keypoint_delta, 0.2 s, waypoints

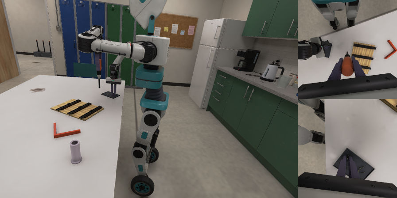R -268 563 1308, 0 100 0, -100 0 -2, 10. L -341 281 1132, 1 100 0, -7 0 -100, 35. Base. Camera 578, 4 40 92, 99 -11 0

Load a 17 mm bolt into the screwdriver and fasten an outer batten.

R500501500490500500510500500 L500499500501500510499500490 B500500500
